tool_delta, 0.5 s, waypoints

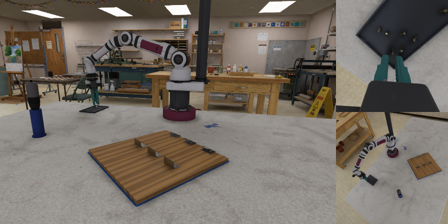R -431 268 1208, 7 100 2, -91 7 -41, 11. Camera 295, 0 26 97, 100 -2 0

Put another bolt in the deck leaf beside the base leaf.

R500501510500501500500
